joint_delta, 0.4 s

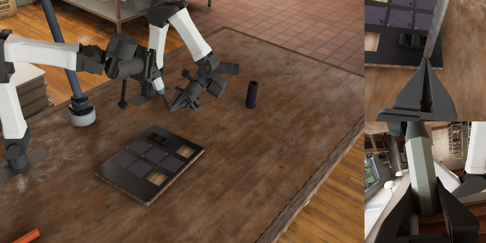R joints 46 0 99 12 43 -19, 290 98 275, -7 96 -25, -100 -9 -5, 34. L joints -12 8 131 60 34 67, 292 183 97, 0 -85 -53, -100 1 0, 2. Camera 1034 -653 883, -51 62 -60, 75 66 4

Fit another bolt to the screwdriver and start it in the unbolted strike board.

R500500500503500500490 L501500500500499502510
